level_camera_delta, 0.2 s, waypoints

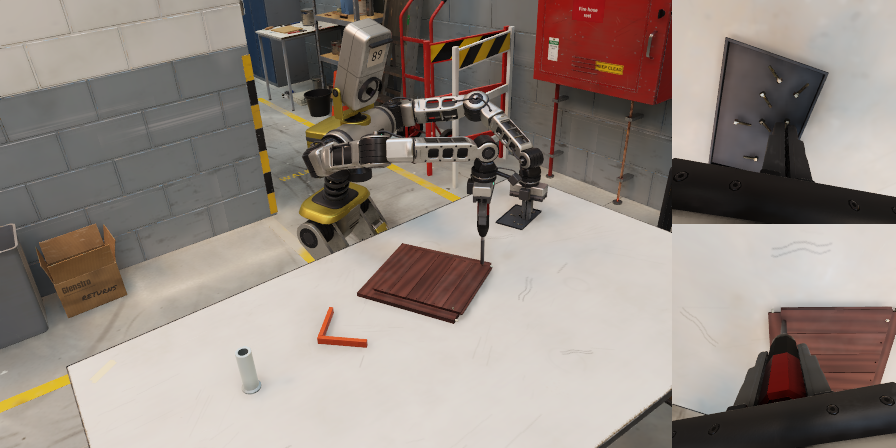R 335 797 1394, 0 100 0, -34 0 -94, 32. L 548 967 1674, -1 100 -2, 80 0 -60, 2. Base. Camera 982, -5 49 87, 99 11 0

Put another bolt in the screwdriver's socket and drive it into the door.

R498498502499500500468 L500500500500501500498 B499500500
